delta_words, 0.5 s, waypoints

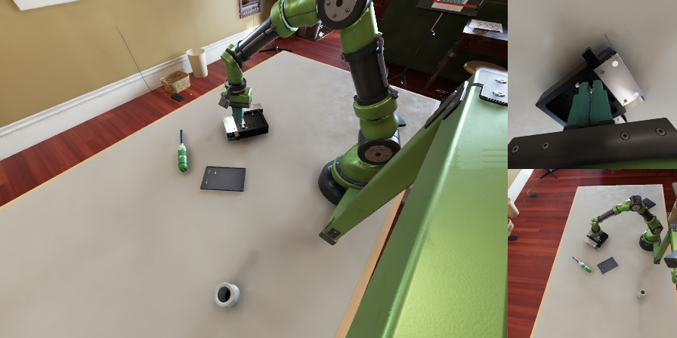R -58 446 566, 0 100 4, -98 -1 18, 6. Camera 537, 0 81 59, 100 0 0

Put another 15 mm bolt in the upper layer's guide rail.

R left 2 down 16 away 38 tipaway 11 tipright 2 close 6
